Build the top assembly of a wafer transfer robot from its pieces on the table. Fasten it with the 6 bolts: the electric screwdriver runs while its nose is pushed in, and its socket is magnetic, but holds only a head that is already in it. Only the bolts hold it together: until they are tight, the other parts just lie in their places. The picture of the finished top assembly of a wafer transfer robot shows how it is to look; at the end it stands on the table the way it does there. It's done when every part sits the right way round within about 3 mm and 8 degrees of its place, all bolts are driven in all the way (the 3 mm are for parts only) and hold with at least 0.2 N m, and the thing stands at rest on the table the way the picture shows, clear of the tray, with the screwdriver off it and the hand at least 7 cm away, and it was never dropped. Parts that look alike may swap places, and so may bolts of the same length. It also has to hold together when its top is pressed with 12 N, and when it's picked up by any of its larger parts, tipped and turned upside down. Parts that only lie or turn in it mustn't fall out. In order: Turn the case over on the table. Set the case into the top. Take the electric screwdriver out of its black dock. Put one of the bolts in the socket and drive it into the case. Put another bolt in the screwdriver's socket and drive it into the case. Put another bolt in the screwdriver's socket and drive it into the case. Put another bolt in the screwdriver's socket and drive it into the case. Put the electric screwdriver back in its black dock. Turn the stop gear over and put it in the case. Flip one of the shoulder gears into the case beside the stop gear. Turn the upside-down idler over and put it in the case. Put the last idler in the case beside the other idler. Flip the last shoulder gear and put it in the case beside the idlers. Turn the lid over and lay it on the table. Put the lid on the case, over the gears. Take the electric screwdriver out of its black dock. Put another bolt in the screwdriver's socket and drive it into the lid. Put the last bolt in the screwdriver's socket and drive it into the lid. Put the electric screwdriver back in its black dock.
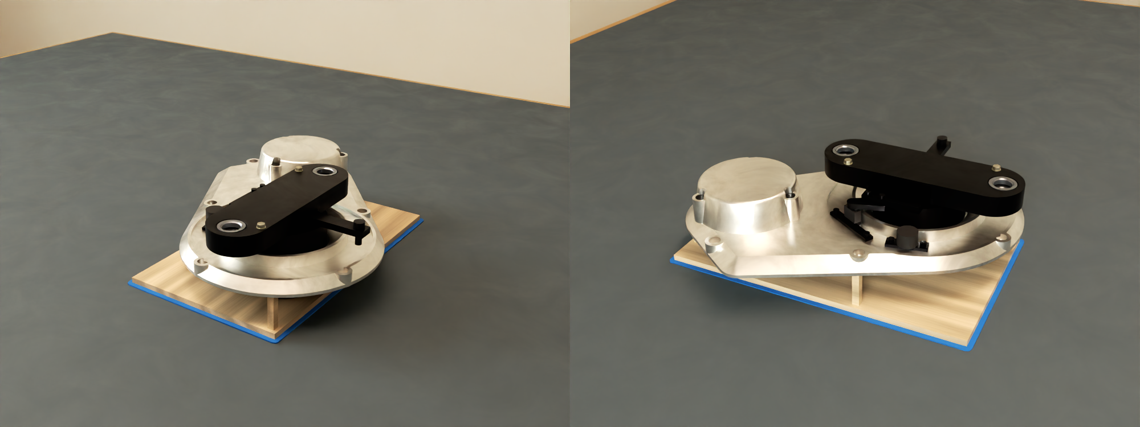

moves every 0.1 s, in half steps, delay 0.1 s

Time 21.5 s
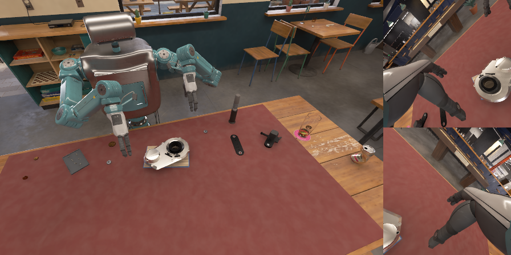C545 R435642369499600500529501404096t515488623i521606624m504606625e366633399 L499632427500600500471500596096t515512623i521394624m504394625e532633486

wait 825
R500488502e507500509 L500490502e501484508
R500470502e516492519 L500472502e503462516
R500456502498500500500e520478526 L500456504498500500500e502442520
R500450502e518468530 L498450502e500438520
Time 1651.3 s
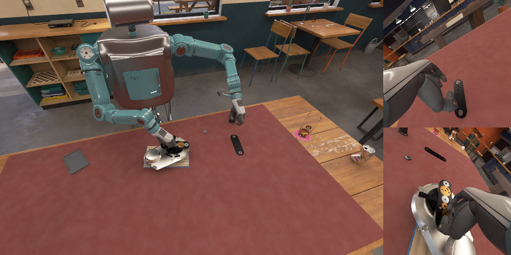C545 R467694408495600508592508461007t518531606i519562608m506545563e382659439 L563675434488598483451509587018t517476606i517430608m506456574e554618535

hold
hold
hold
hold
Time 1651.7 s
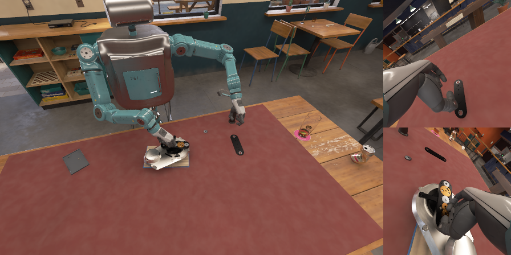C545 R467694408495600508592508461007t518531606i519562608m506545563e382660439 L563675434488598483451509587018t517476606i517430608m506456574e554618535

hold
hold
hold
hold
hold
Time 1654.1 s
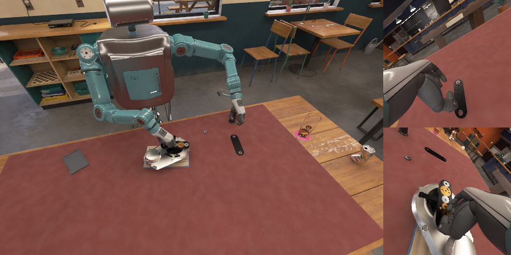C545 R467694408495600508592508461007t518531606i518562608m506545563e382660439 L563675434488598483451509587018t517476606i517430608m506456574e554618535

hold
hold
hold
hold
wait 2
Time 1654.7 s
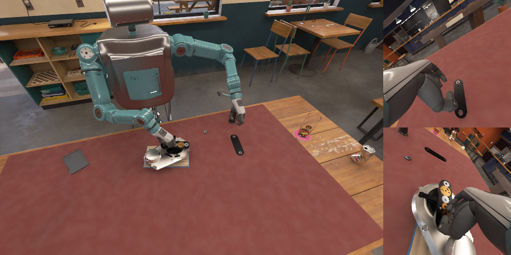C545 R467694408495600508592508461007t518531606i518562608m506545563e382660439 L563675434488598483451509587018t517476606i517430608m506456574e554618535

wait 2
Rt500503499i501496498
Rt500501500i500499500
Rt500499500i500501500
Rt500498500i500502500
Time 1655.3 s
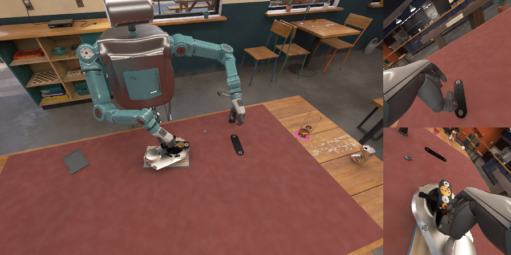C545 R467694408495600508592508461007t518531606i518562608m506545563e382660439 L563675434488598483451509587018t517476606i517430608m506456574e554618535

Rt500497501i500503500
Rt500496500i500504500m500500501
hold
hold
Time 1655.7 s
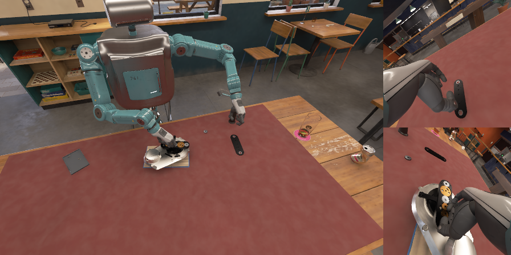C545 R467694408495600508592508461012t517528607i518565608m506545563e382660439 L563675434488598483451509587018t517476606i517430608m506456574e554618535

Rt499497500i499503500m500499502
Ri499503500m500499505
Ri499503500m500500506
Rm500500506
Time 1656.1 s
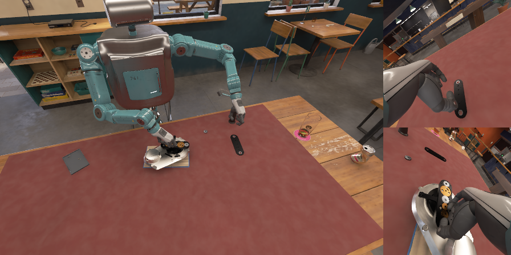C545 R467694408495600508592508461016t517525606i517568607m506544566e382660439 L563675434488598483451509587018t517476606i517430608m506456574e554618535

Ri499502500m500500505
R500496500m500499504
R500492502
R502484500
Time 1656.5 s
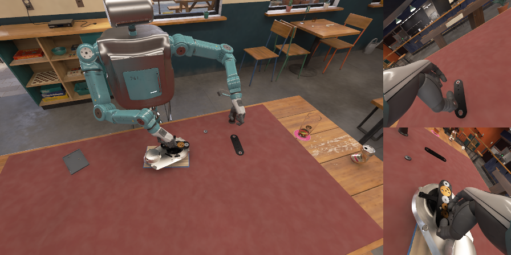C545 R467694408495600508592508461018t517524606i517571607m506544573e382660439 L563675434488598483451509587018t517476606i517430608m506456574e554618535

R502482500i500499500m500500501
R502488500
hold
hold
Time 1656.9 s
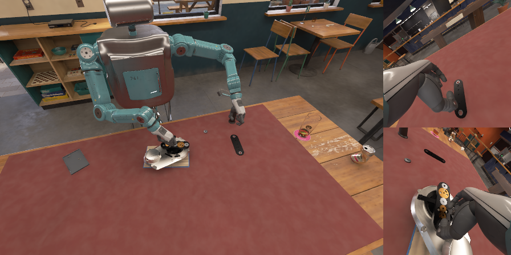C545 R467691408495600508592508461018t517524606i517570607m506543574e383659438 L563675434488598483451509587018t517476606i517430608m506456574e554618535

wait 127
R500500500500498500500t500502500i500498500
R500500500500490500500t500501500i500499500
R498500500498482498500t501503499i501497499m500500498
R498500502496478496500t501505498i501495498m500500497
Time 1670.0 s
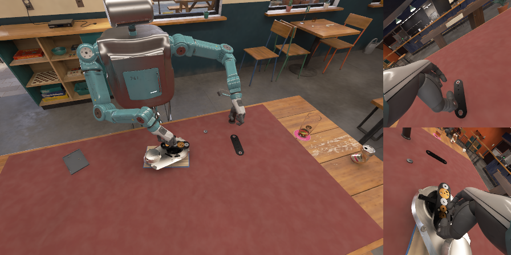C545 R467691408495600507593508465016t517525606i517569607m506543574e383659438 L563675434488598483451509587018t517476606i517430608m506456574e554618535

R498500502496476496500t501504499i501497499m500500497
R500500502498476496500t500504499i500497499m500500497
R500500502498476496500t500502500i500499500m500500497
R500500502498476496500t500503500i500497500m500500497
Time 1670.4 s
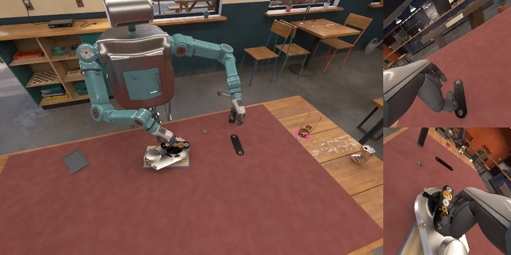C545 R467691408497600505598504482009t517530605i518565606m506543570e381658436 L563675434488598483451509587018t517476606i517430608m506456574e554618535

R500500502496476496500t500503500i500497500m500500497
R498502502496474498500t500503499i500496500m500500497
R498502502498474498500t501504499m500500497
R498500500498476496500i501497499m500500497
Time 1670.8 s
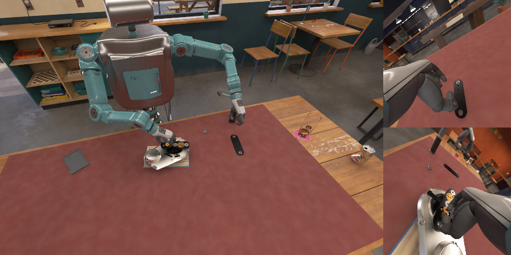C545 R467691409499600502600501500004t517533605i518561606m506543567e380656434 L563675434488598483451509587018t517476606i517430608m506456574e554618535

R498500500498476496500t501503500i501497500m500500497
R498506500498482498500t500503500i500497500m500501498
R500510502498490498500
R500508502t500503500i500497500m500501499
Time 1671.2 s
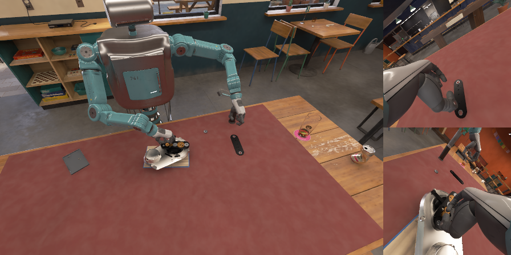C545 R467692409501600501599499515000t518537604i519558606m506544563e380655432 L563675434488598483451509587018t517476606i517430608m506456574e554618535

Rt500503499m500501499
Ri500497499
Rt500503499
Ri500498500
Rt500502500i500498500
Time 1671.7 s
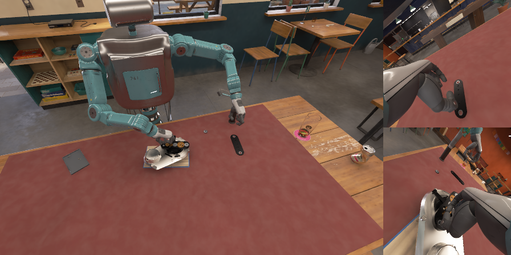C545 R467693409501600500599498516000t518541604i519554605m506545562e379655433 L563675434488598483451509587018t517476606i517430608m506456574e554618535

Rt500502500i500498500
Rt500502500i500497500
Rt500503500
hold
R500502500t500504499i500497499
R500504500i501496498
hold
R500502500
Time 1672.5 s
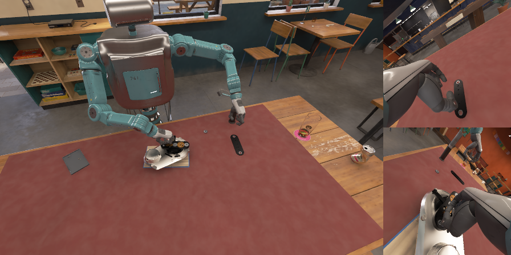C545 R467693409501600500599499516000t518542605i519553607m506545562e379655433 L563675434488598483451509587018t517476606i517430608m506456574e554618535

R500502500
R500504500
R500504500t501504498
hold
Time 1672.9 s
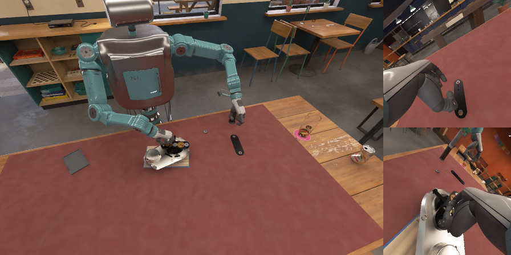C545 R467694409501600500599498516000t518542605i519553607m506545562e379655433 L563675434488598483451509587018t517476606i517430608m506456574e554618535

R500504500
hold
hold
hold
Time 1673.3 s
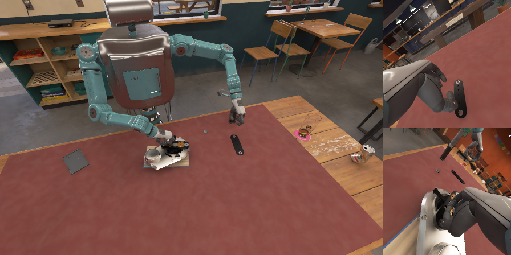C545 R467694409501600500599499516000t518542605i519553607m506545562e379656433 L563675434488598483451509587018t517476606i517430608m506456574e554618535

hold
R500502498
hold
R500502498
R500504500
hold
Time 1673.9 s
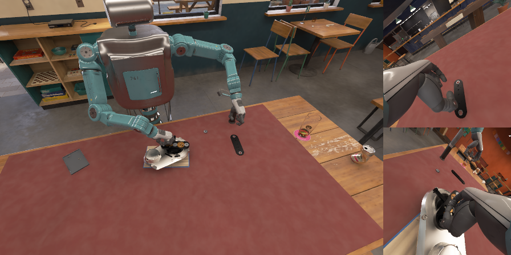C545 R467695409501600500599499516000t518542605i519553607m506545562e379656433 L563675434488598483451509587018t517476606i517430608m506456574e554618535

R500504500
hold
hold
hold
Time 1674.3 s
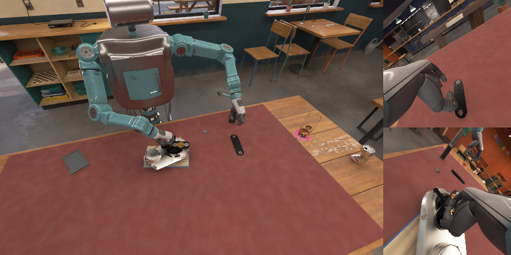C545 R467695409502600500599498516000t518542605i520553606m506545562e379656433 L563675434488598483451509587018t517476606i517430608m506456574e554618535

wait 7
R500502500
R500498500
R500492500
R500482498t500501499i500499499m500499503
R502476496t500497501i499502501m500499506
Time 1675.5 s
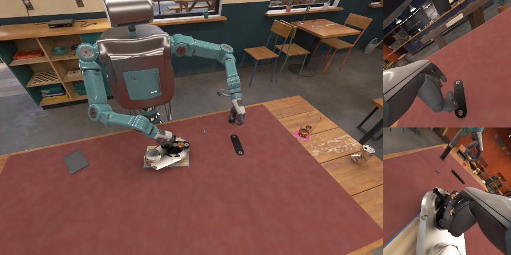C545 R467694409501600500599499516000t518542605i520553607m506545562e379656433 L563675434488598483451509587018t517476606i517430608m506456574e554618535

R504482496t499489501i498510501m500498509
R504490498t500495501i499504501m500499506
Rt500492501i499508500m500500503
Rt500490501i499509500m500500502
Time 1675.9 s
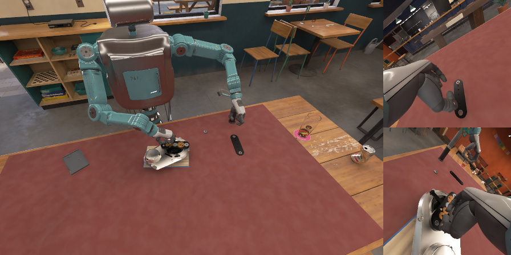C545 R467691408501600500599499516001t518535606i518559608m507543571e380654432 L563675434488598483451509587018t517476606i517430608m506456574e554618535

Rt500489501i499510500m500500502
Rt499492501m500500502
Rt499496499m500501502
hold
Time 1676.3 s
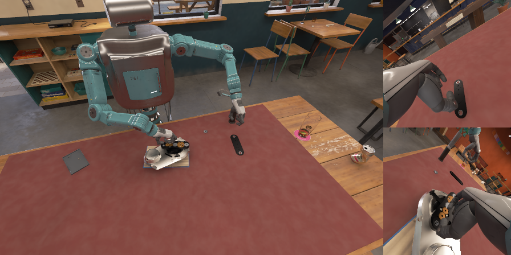C545 R467691408501600500599499516017t517524607i517569608m507543573e380654432 L563675434488598483451509587018t517476606i517430608m506456574e554618535

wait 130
R498500498
R486490495500502500500 L492494503500502500500
R469480489500506498500 L481488508500506498500t500501500i500499500
R445472485500512496500 L469492511502514496500
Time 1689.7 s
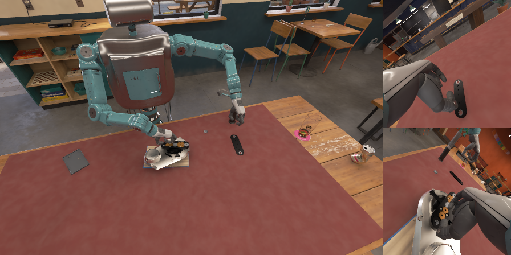C545 R466690407501600500599499515018t517524606i517570608m506544574e379654431 L563675434488598483452509587018t517476606i517430608m506456574e554618535

R425468480499520494500 L461502515503520494500
R412466476499524492500 L454514518503524494500
R404470476499526492500 L450524522504526494500t500501500
R400474473499526492500 L448530522504528494500
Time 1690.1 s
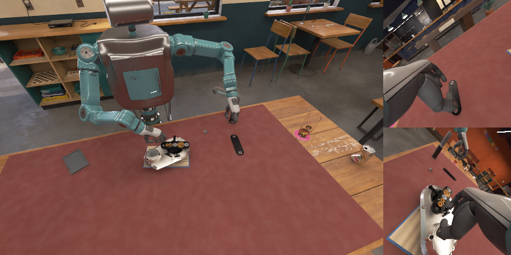C545 R452683403506600499600494502018t517524606i517570608m506544574e365656432 L555675437489598486464509593019t517477606i517429608m506456574e553616538

R400476471499526492500 L448532522505528492500i500499500
R400478471499528492500 L450534524505528492500
R400482471499528492500 L450534524503530494500
R398484471499526492500 L450536524503530494500
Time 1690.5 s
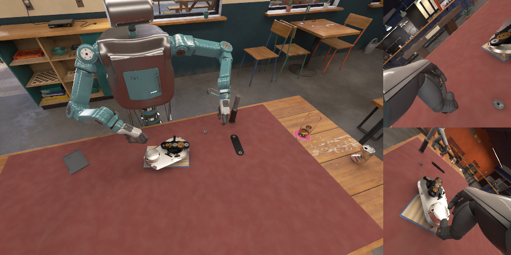C545 R431678397512599496598487482018t517524606i517570608m506544574e345656438 L544682442493599491484508598020t517478606i517429608m506456574e553616539

R396486473499526492500 L450538522505528492500
R396488473499526492500 L452540520505528492500
R398490473499526492500 L454540518504528494500
R406490476499526492500 L460538517503524494500
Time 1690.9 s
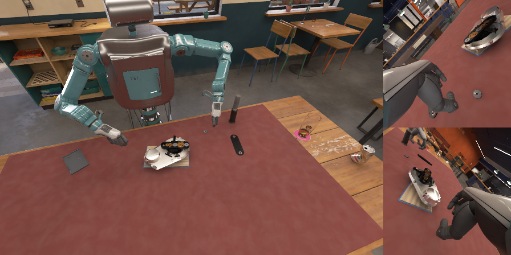C545 R409675391517598492591481464018t517524606i517570608m506544574e327652447 L533690447496600495506505600020t517478606i517428608m506456574e553617539

R415492479499522492500e452480544 L469534513502520496500
R435494482499518494500 L477528510502514498500
R455496484500514498500 L483522507502510498500
R477498490500508500500 L492514503
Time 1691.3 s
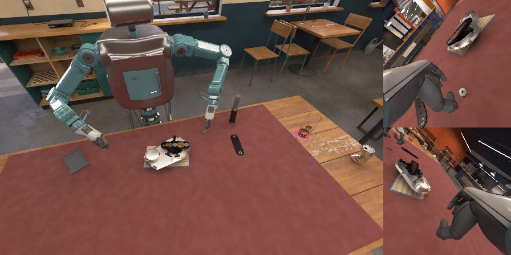C545 R392673387521597488583475450018t517523606i517570608m506544574e316647456 L527697450499600497521503598020t517478606i517428608m506456574e552621538

hold
R498500500
hold
hold
hold
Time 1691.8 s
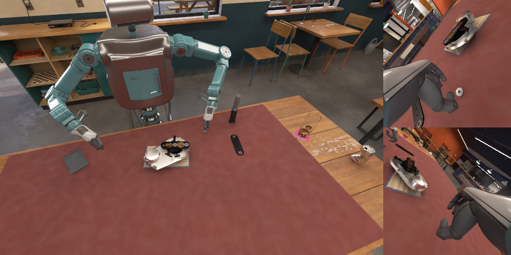C545 R389672385521597487581475447018t517523606i517570608m506544574e314646457 L526699450499600497523503597020t517478606i517428608m506456574e551623538

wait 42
L498504500
L498520500
L500538500
L500548500
L498550500
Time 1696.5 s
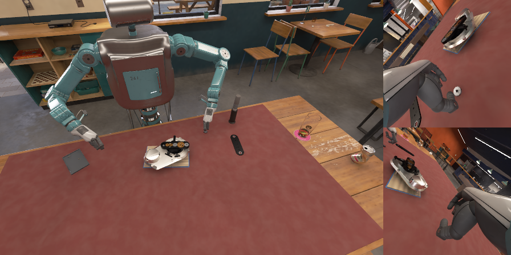C545 R389672385521597487581475447018t517523606i517570608m506544574e314646457 L525703450499600498523503597020t517478606i517428608m506456574e550626538

L498542498
L498528500
L498514500
hold
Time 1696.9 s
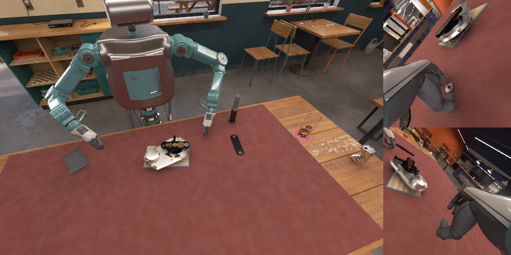C545 R389672385521597487581475447018t517523606i517570608m506544574e314646457 L525711450499600497523503597020t517478606i517428608m506456574e547633538

hold
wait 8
L500502500
hold
L500502500t500499500i500502499
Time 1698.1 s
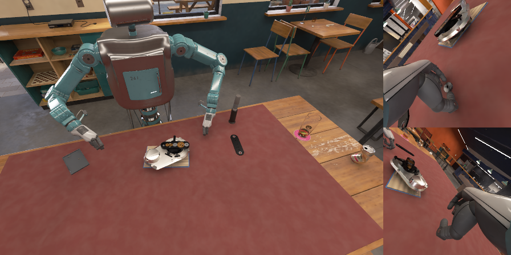C545 R389672385521597487581475447018t517523606i517570608m506544574e314646457 L525712450499600498523503597020t517478606i517428608m506456574e546634538

Lt500497499i500504498m500500498
Lt501495499i501505498m500500497
Lt501494499i501505499m500500497
L500502500m500500497
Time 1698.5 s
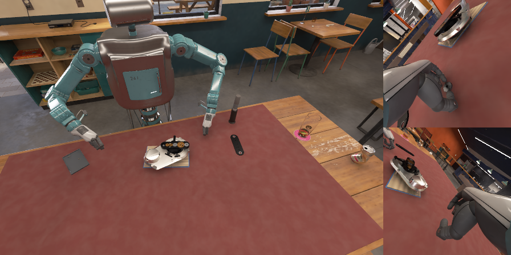C545 R389672385521597487581475447018t517523606i517570608m506544574e314646457 L525712450499600498523503597016t517475606i517432606m506456573e546634538

Lt500496499i500503499m500500497
Lt500498500i500502500m500500497
L500502500m500500497
Lt500496499i500504499m500500497
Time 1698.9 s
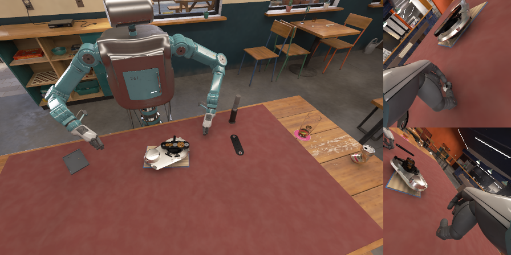C545 R389672385521597487581475447018t517523606i517570608m506544574e314646457 L525713450499600497523503597012t517472605i518434606m506456569e546634538

Lt501495499i501505499m500500497
Lm500500497
L500502500m500500497
L500502500t500495498
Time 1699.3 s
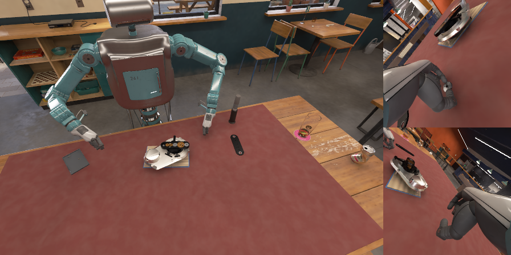C545 R389672385521597487581475447018t517523606i517570608m506544574e314646457 L525712450499600497523503597011t518472606i518435607m506456565e546634538

Lm500499498
L500502500
hold
hold
Le507492493
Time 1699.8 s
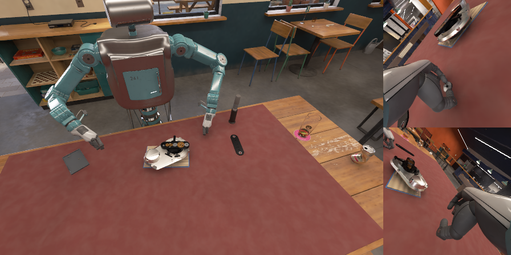C545 R389672385521597487581475447018t517523606i517570608m506544574e314646457 L525712450499600497523503597012t518471606i518435607m506455563e546634538

hold
hold
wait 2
L500498500
L500494502
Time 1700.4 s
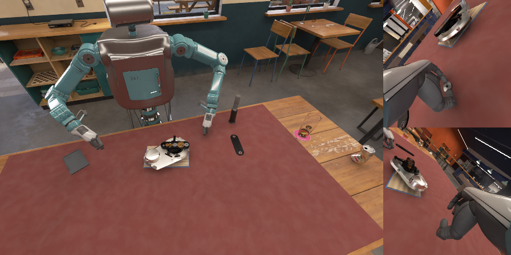C545 R389672385521597487581475447018t517523606i517570608m506544574e314646457 L525712450499600497523503597012t518471606i518435607m506455563e547633537

L500486500
L500482500
L500478500
L502476500
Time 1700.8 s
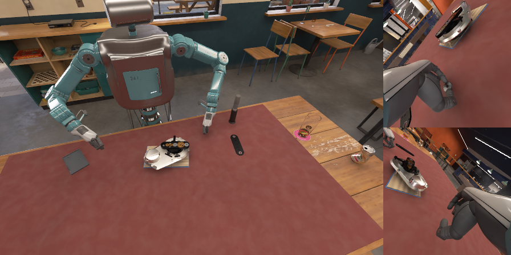C545 R389672385521597487581475447018t517523606i517570608m506544574e314646457 L525710450499600497523503597012t518471606i518435607m506455563e548631537

L502482500
L500492500
hold
hold
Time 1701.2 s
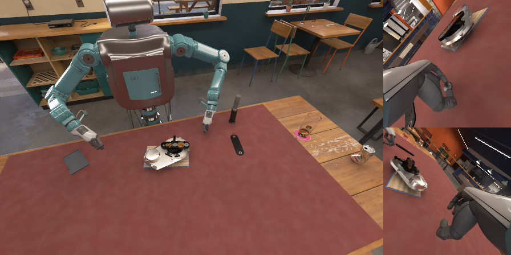C545 R389672385521597487581475447018t517523606i517570608m506544574e314646457 L525706450499600497523503597012t518471606i518435607m506455563e549628537

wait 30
Lt500496499
hold
Lt500495499i501506498
Lt500494498
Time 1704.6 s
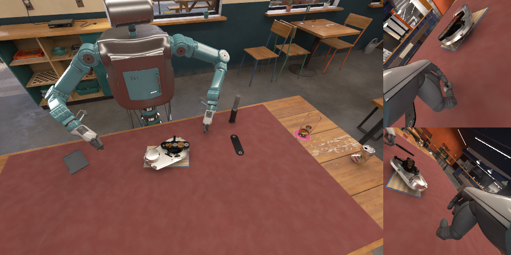C545 R389672385521597487581475447018t517523606i517570608m506544574e314646457 L525706450499600497523503597012t518471606i518435607m506455563e549628537

hold
hold
hold
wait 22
R504500504498498500500 L496492498502498500500
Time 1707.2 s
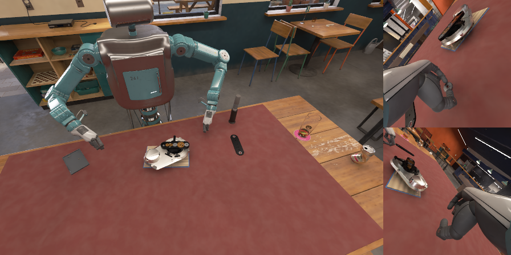C545 R389672385521597487581475447018t517523606i517570608m506544574e314646457 L525706450499600497523503597012t517472607i518435607m506455563e549628537

R509500513496494498500 L488476495506496504500
R511498517492490495500i500501500 L479462488513492509500
R509498515488488495500 L471454482519488514500t501494497
R505500510486484495500 L462454475525484518500
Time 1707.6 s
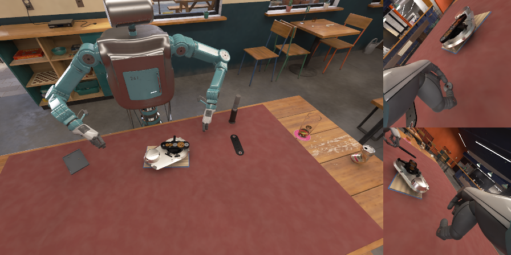C545 R390672387523596485583472451018t517523606i517570608m506544574e314647459 L523702449496600502520499598012t517472607i518435607m506455563e550628536

R505500510485480493500 L452458472526482520500
R507500511483478492500 L444464469528482522500
R507500511481478492500 L440468469528482522500
R507498513481478490500 L441470467528482520500
